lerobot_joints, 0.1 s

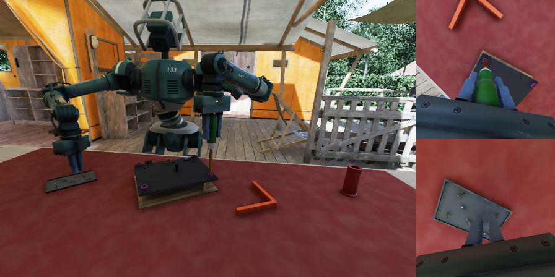R joints 72 46 -86 97 76 -82 147, 471 -216 37, 1 0 -100, -100 9 -1, 13. L joints 79 53 -65 95 84 -105 85, 486 293 201, 1 0 -100, 71 -70 1, 34. Torso joints 345. Base. Camera 1069 346 370, -95 -11 -30, -12 99 2
{"right_j1.pos": 71.9, "right_j2.pos": 45.6, "right_j3.pos": -86.2, "right_j4.pos": 96.7, "right_j5.pos": 76.1, "right_j6.pos": -82.3, "right_j7.pos": 147.0, "right_grip.pos": 12, "left_j1.pos": 78.5, "left_j2.pos": 52.7, "left_j3.pos": -65.2, "left_j4.pos": 95.2, "left_j5.pos": 84.0, "left_j6.pos": -105.2, "left_j7.pos": 85.4, "left_grip.pos": 31, "t1.pos": 344.9, "forward.pos": 0.0, "left.pos": 0.0, "turn_left.pos": 0.0}

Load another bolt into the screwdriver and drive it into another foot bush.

{"right_j1.pos": 71.9, "right_j2.pos": 45.5, "right_j3.pos": -86.2, "right_j4.pos": 96.6, "right_j5.pos": 76.1, "right_j6.pos": -82.4, "right_j7.pos": 147.0, "right_grip.pos": 12, "left_j1.pos": 78.2, "left_j2.pos": 52.3, "left_j3.pos": -65.5, "left_j4.pos": 94.5, "left_j5.pos": 84.1, "left_j6.pos": -105.5, "left_j7.pos": 85.2, "left_grip.pos": 0, "t1.pos": 344.7, "forward.pos": -0.1, "left.pos": 0.1, "turn_left.pos": 0.0}
